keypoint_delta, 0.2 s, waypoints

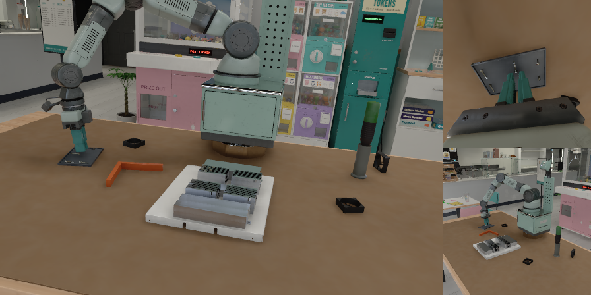R -412 398 1060, 13 99 0, -2 0 100, 11. Camera 428, 2 33 94, 100 -7 0

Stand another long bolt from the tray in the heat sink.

R500503500
